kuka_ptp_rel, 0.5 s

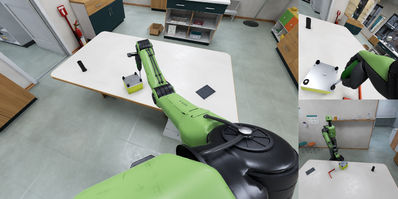R joints 51 4 60 -74 6, 735 -199 995, 0 2 -100, 99 -14 0, 28, tips 15 24 124, 24 66 125, 6 67 126, -10 43 56. Torso joints 762. Base. Head -22 56. Camera 117 -27 1505, 52 -21 -83, -38 -93 0

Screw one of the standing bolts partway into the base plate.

PTP_REL {A1 -0.51, A2 -0.03, A3 1.17, A4 -0.68, A5 0.04}
GRIP(12.9)
